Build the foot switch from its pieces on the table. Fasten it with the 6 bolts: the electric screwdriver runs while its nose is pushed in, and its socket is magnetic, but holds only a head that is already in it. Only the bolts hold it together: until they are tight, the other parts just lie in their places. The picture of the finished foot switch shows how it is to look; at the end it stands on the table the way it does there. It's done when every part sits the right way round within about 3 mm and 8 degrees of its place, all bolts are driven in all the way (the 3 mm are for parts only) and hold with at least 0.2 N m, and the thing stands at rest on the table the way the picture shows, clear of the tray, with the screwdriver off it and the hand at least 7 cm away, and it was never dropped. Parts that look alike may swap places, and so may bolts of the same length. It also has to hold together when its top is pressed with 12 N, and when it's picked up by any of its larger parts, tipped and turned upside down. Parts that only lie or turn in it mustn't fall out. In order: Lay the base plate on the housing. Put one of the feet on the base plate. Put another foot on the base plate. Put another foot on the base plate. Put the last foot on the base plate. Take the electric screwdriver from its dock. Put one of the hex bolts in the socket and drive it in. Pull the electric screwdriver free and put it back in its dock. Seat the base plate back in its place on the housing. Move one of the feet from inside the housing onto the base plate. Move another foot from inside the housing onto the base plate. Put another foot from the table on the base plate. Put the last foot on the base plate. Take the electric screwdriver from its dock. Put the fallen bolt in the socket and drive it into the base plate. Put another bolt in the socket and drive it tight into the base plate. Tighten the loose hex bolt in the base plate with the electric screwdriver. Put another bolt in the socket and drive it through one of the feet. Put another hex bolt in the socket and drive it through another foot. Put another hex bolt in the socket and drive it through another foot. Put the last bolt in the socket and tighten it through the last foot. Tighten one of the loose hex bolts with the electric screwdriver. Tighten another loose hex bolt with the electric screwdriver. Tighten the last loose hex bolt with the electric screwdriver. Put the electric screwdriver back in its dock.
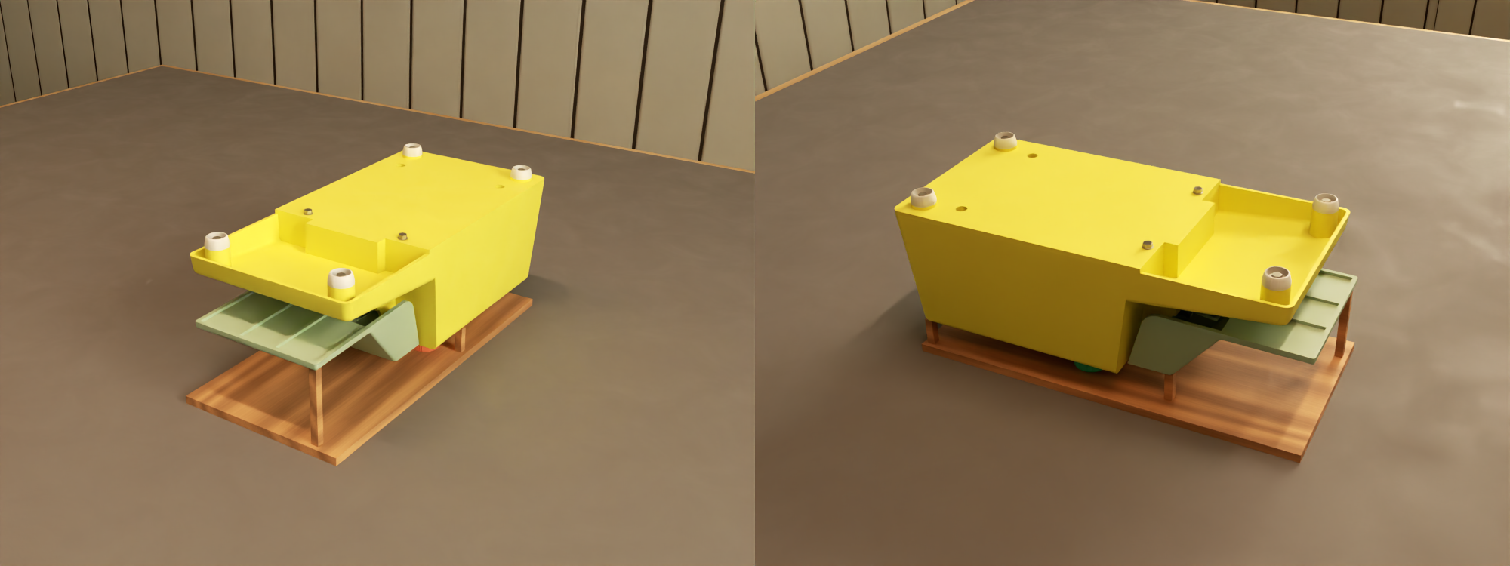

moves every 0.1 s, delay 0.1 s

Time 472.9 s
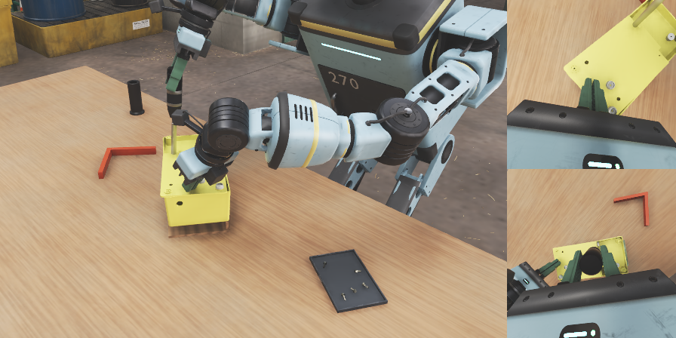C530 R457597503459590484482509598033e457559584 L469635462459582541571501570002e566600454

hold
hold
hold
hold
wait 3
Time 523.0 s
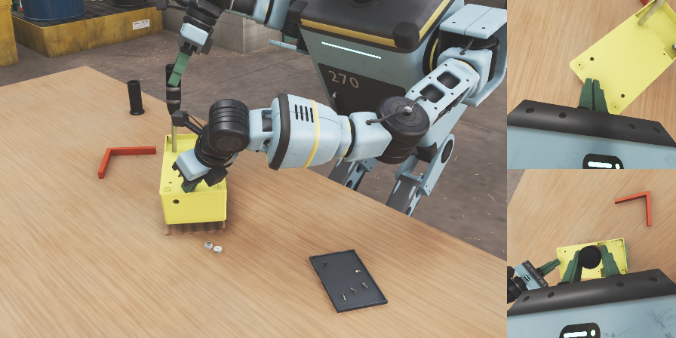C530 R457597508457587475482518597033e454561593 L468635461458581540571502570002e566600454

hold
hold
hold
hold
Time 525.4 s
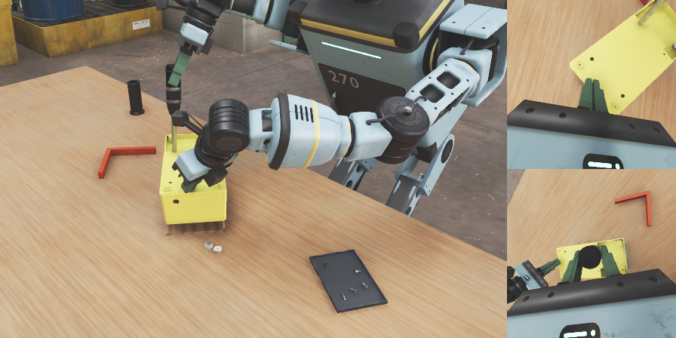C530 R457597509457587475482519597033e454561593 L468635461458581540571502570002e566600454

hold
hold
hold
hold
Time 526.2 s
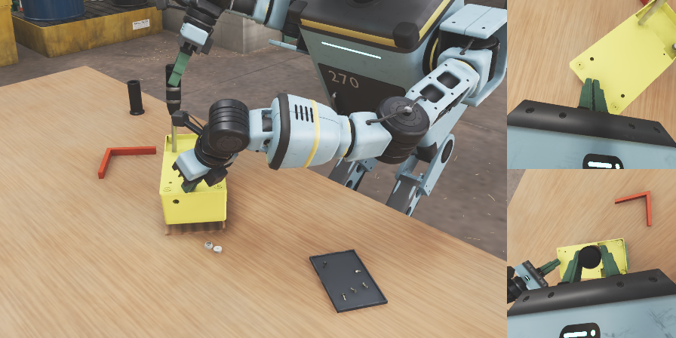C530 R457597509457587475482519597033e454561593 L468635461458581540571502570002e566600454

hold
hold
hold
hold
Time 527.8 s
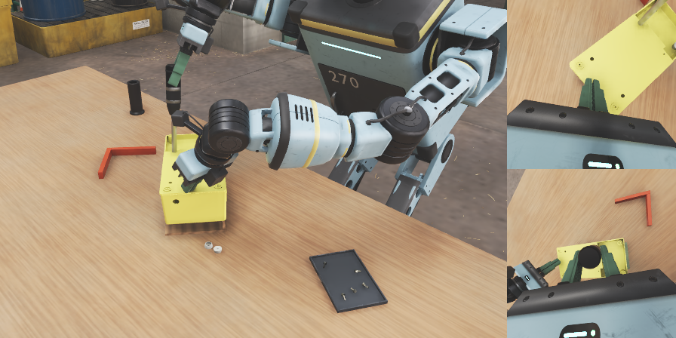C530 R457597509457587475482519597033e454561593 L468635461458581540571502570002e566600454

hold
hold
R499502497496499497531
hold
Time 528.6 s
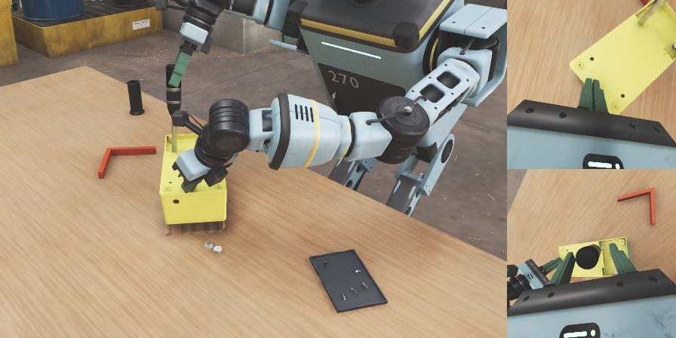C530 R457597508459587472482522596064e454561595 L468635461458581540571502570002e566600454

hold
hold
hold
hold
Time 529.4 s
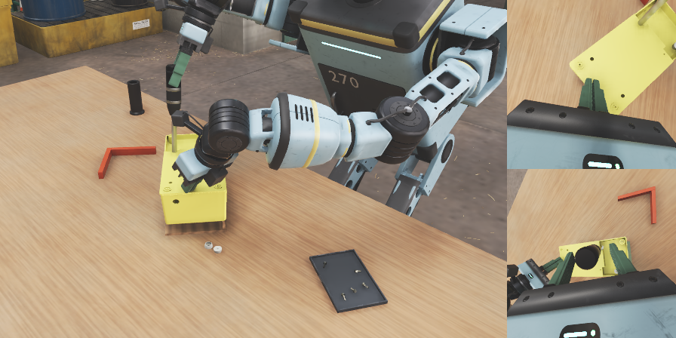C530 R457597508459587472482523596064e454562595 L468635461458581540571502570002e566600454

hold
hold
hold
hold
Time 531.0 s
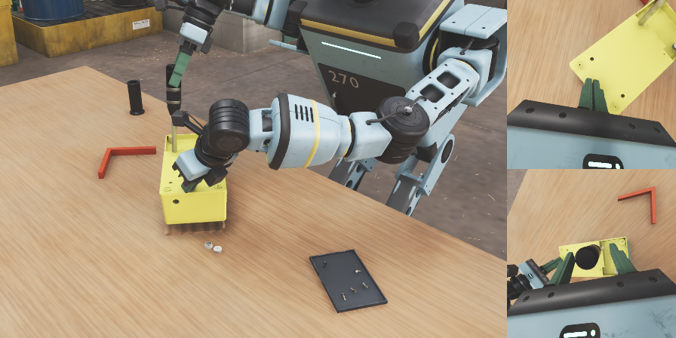C530 R457597508459587472482523596064e454562595 L468635461458581540571502570002e566600454

hold
hold
hold
hold
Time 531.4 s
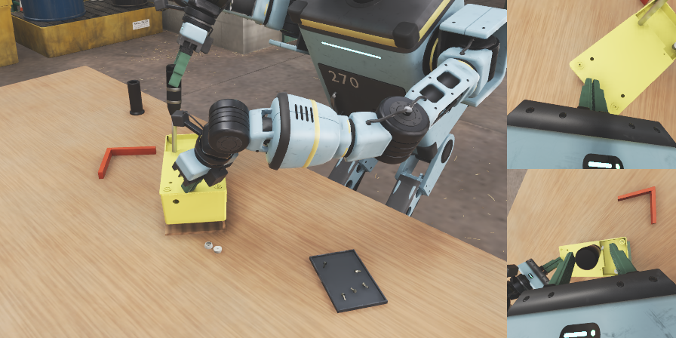C530 R457597508459587472482523596064e454562595 L468635461458581540571502570002e566600454

hold
hold
hold
hold
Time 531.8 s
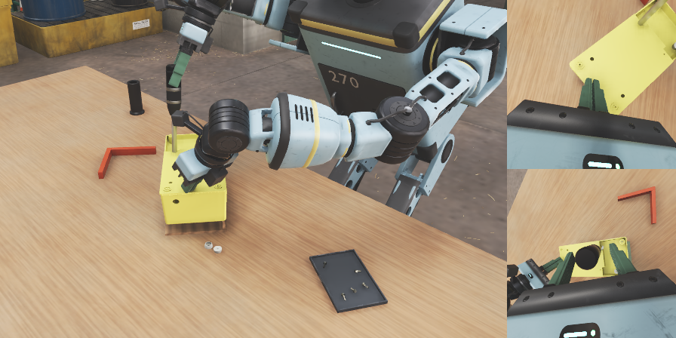C530 R457597508459587472482523596064e454562595 L468635461458581540571502570002e566600454

hold
hold
hold
hold
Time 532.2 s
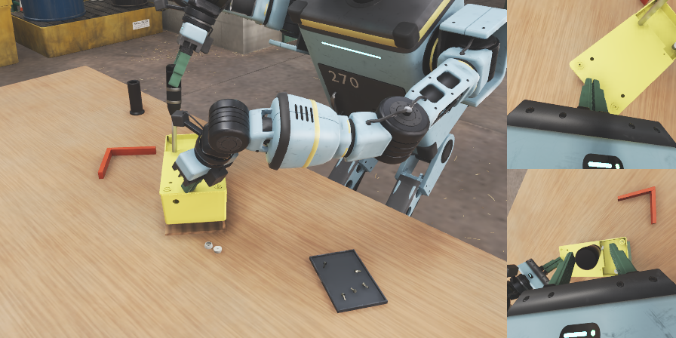C530 R457597508459587472482523596064e454562595 L468635461458581540571502570002e566600454

hold
L502522500
L502521500
L502518500
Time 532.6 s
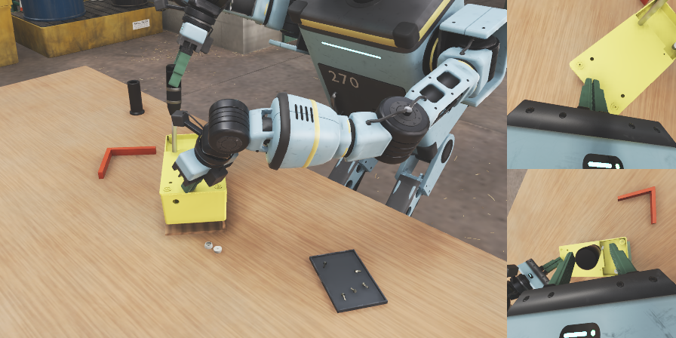C530 R457597508459587472482523596064e454562595 L468635461458581540571502570002e566600454

L502516500
L502514500
L502512500
L502509500
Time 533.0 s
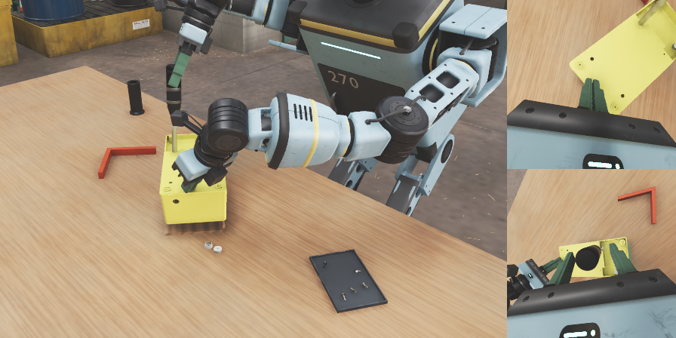C530 R457597508460587472482523596064e454562595 L468635461459582540571501570002e566600454

L502505499
L502501499
L502496499
L501494500
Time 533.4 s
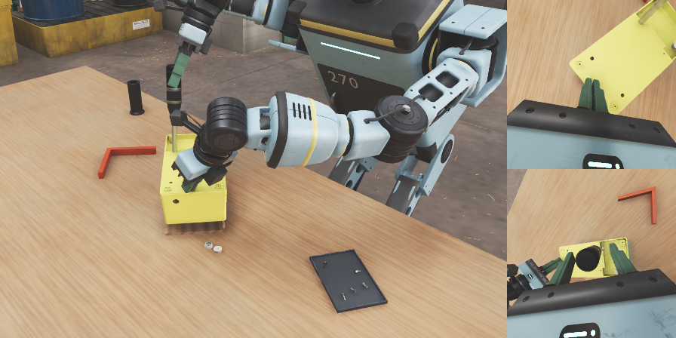C530 R457598508460587472482523596064e454562595 L469635461461583540571500570002e566599454

hold
hold
hold
hold
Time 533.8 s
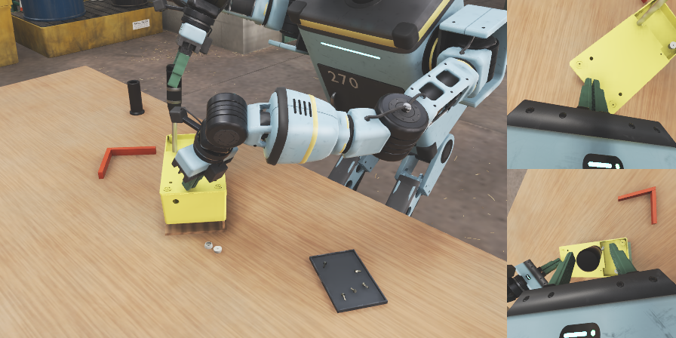C530 R457597508460587472482523596064e454561595 L469633461461583540571500570002e566598454

hold
hold
hold
hold
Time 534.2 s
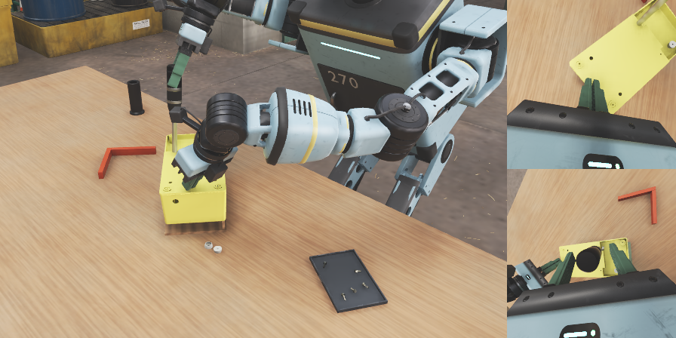C530 R457597508460587472482523596064e454562595 L469633461461583540571500570002e566598454

hold
hold
hold
hold
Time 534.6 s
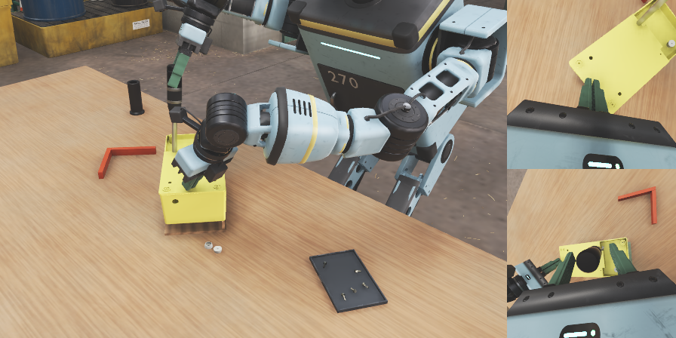C530 R457598508460587472482523596064e454562595 L469633461461583540571500570002e566598454

hold
hold
hold
hold
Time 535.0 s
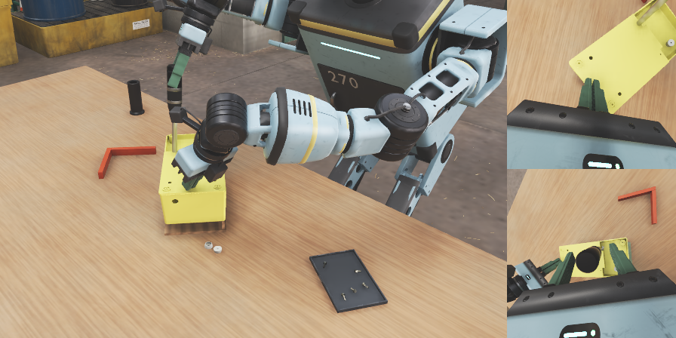C530 R457598508460587472482523596064e454562595 L469633461461583540571500570002e566598454

hold
hold
hold
hold
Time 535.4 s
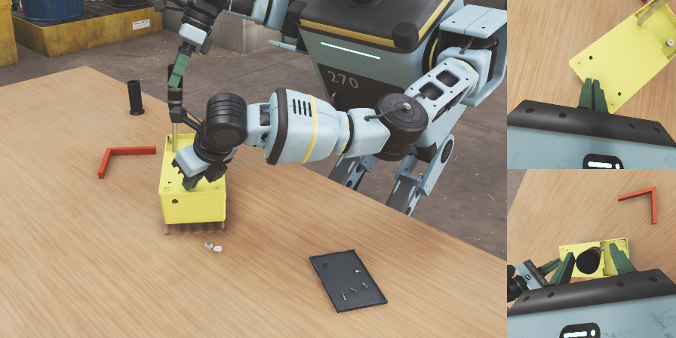C530 R457598508460587472482523596064e454562595 L469633461461583540571500570002e566598454

hold
hold
hold
hold
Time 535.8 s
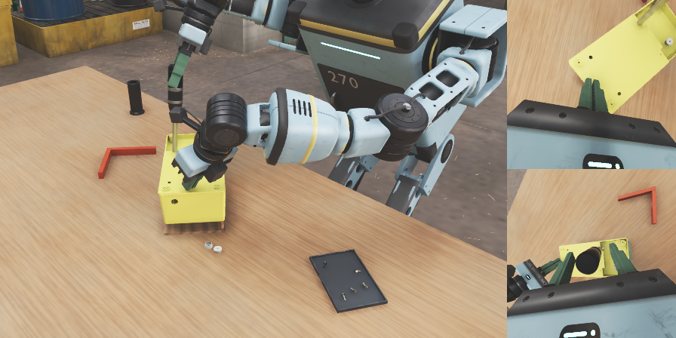C530 R457598508460587472482523596064e454562595 L469633461461583540571500570002e566598454

hold
hold
hold
hold
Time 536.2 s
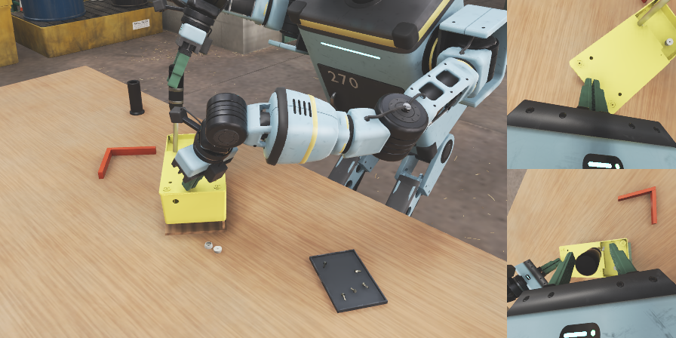C530 R457598508460587472482523596064e454562595 L469633461461583540571500570002e566598454

hold
hold
hold
hold
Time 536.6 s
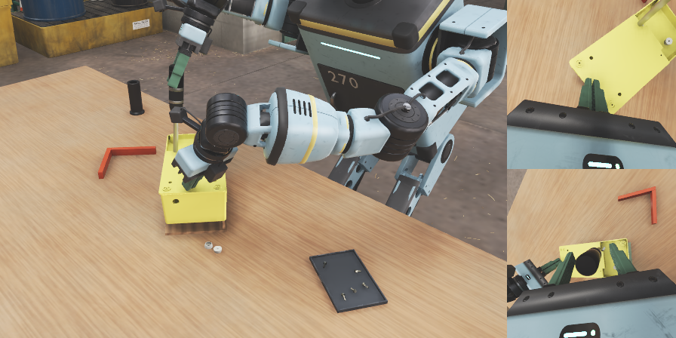C530 R457598508460587472482523596064e454562595 L469633461461583540571500570002e566598454

hold
hold
hold
hold
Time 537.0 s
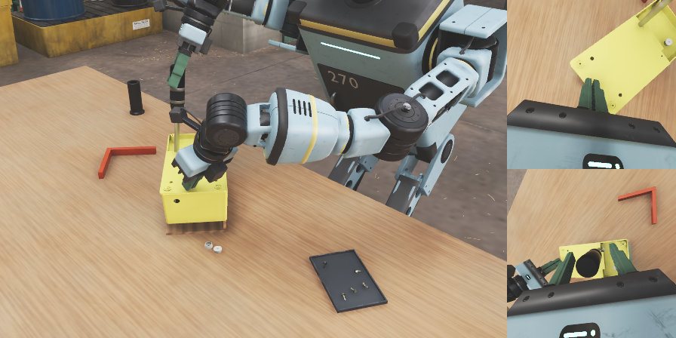C530 R457598508460587472482523596064e454562595 L469633461461583540571500570002e566598454

hold
hold
hold
hold
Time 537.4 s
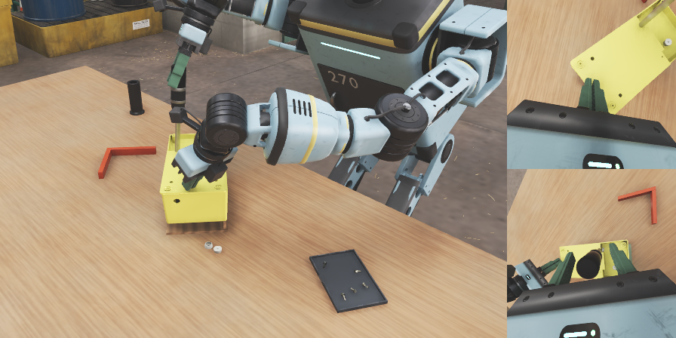C530 R457598508460587472482523596064e454562595 L469633461461583540571500570002e566598454

hold
hold
hold
hold
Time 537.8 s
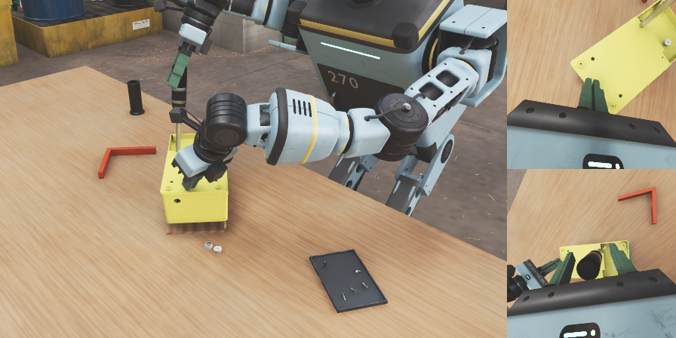C530 R457598508460587472482523596064e454562595 L469633461461583540571500570002e566598454

hold
hold
hold
hold
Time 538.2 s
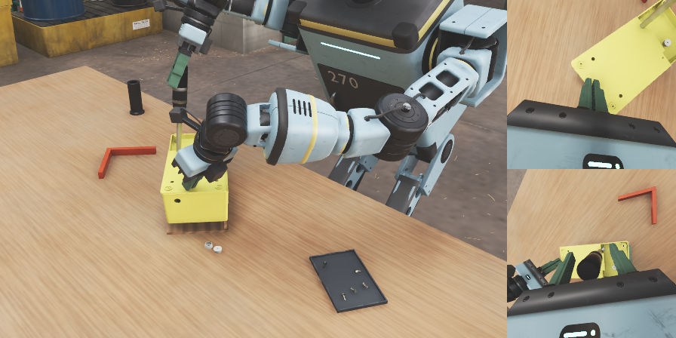C530 R457598508460587472482523596064e454562595 L469633461461583540571500570002e566598454

hold
hold
hold
hold
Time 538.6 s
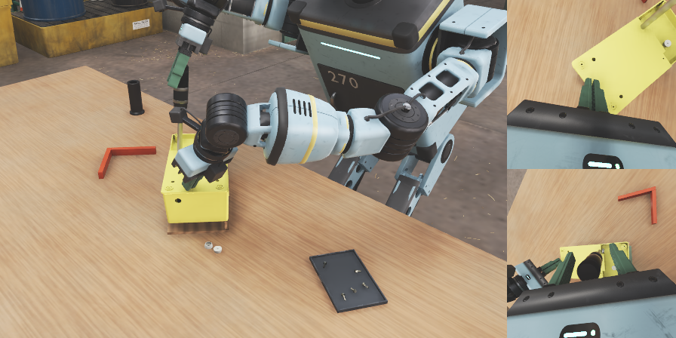C530 R457598508460587472482523596064e454562595 L469633461461583540571500570002e566598454

hold
hold
hold
hold
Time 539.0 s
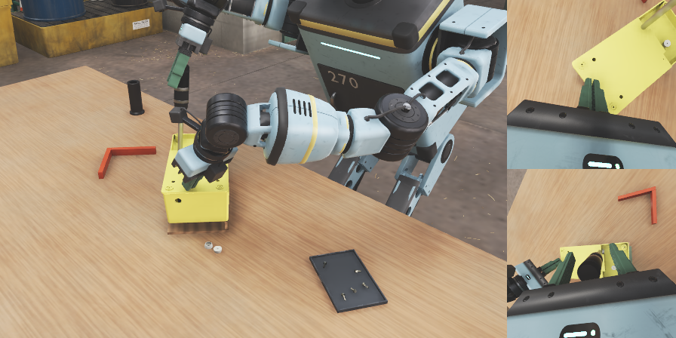C530 R457598508460587472482523596064e454562595 L469633461461583540571500570002e566598454

hold
hold
hold
hold
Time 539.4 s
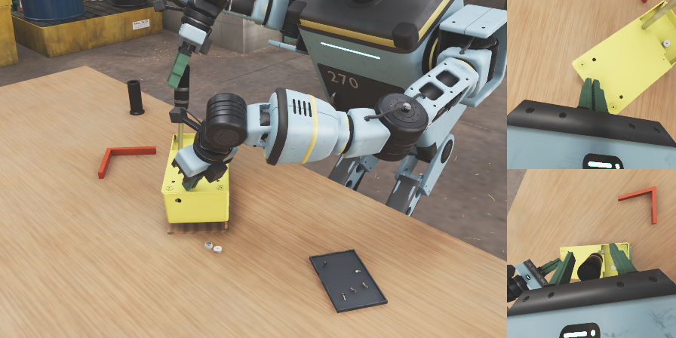C530 R457598508460587472482523596064e454562595 L469633461461583540571500570002e566598454

hold
hold
hold
hold
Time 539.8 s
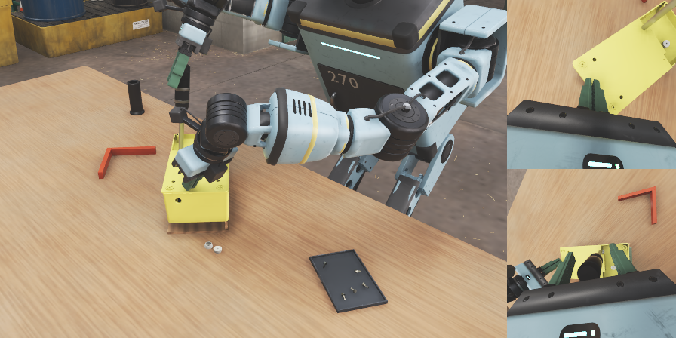C530 R457598508460587472482523596064e454562595 L469633461461583540571500570002e566598454

hold
hold
hold
hold
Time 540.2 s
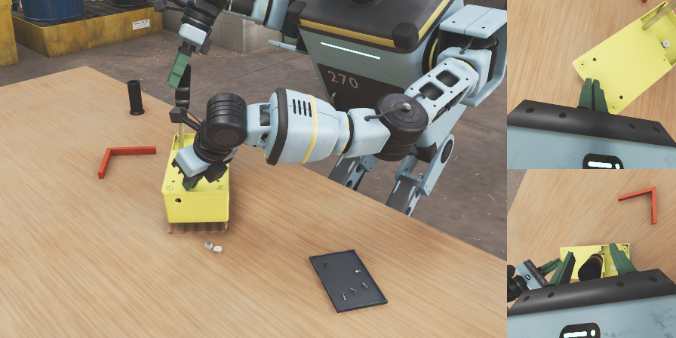C530 R457598508460587472482523596064e454562595 L469633461461583540571500570002e566598454

hold
hold
hold
hold
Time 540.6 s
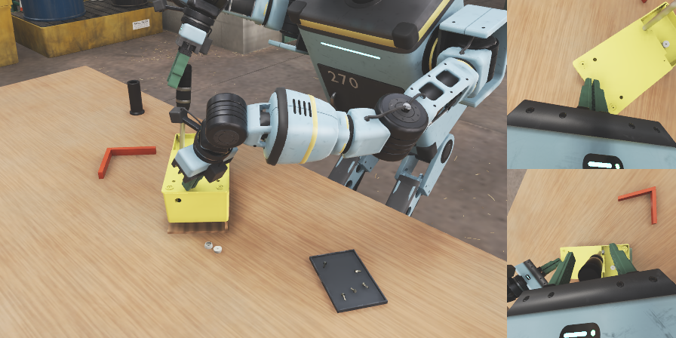C530 R457598508460587472482523596064e454562595 L469633461461583540571500570002e566598454

hold
hold
hold
hold
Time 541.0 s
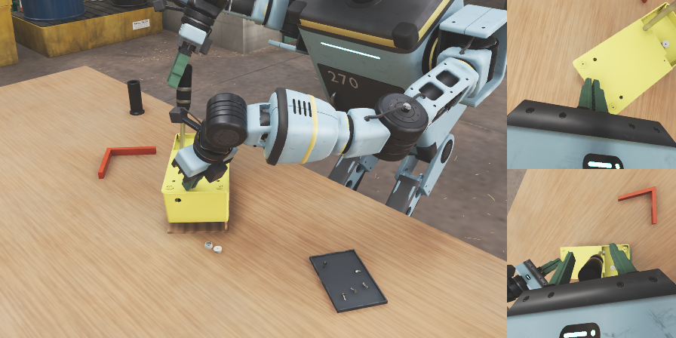C530 R457598508460587472482523596064e454562595 L469633461461583540571500570002e566598454

hold
hold
hold
hold
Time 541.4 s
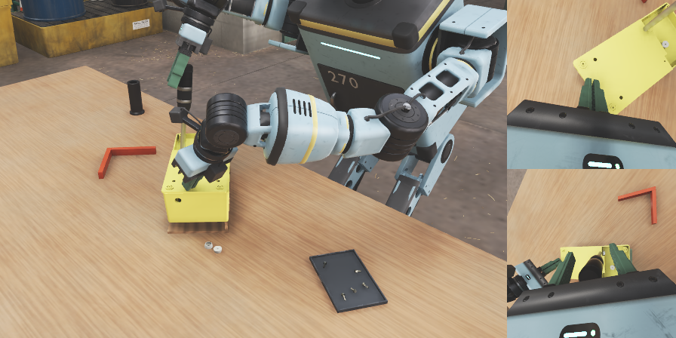C530 R457598508460587472482523596064e454562595 L469633461461583540571500570002e566598454

hold
hold
hold
hold
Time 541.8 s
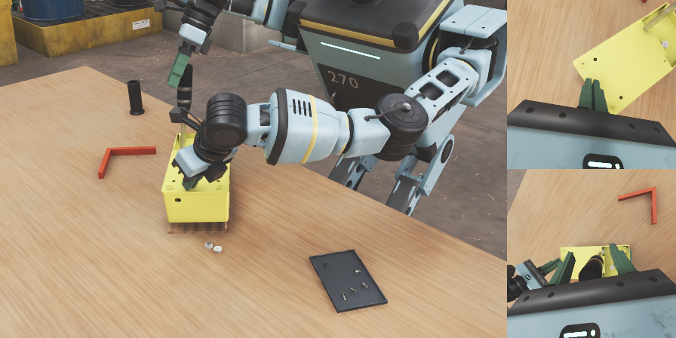C530 R457598508460587472482523596064e454562595 L469633461461583540571500570002e566598454

hold
hold
hold
hold
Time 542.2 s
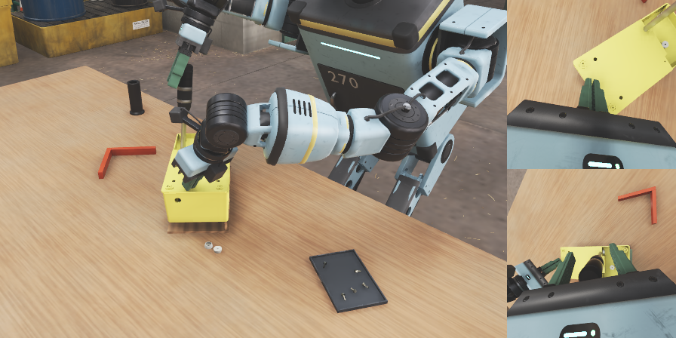C530 R457598508460587472482523596064e454562595 L469633461461583540571500570002e566598454

hold
hold
hold
hold
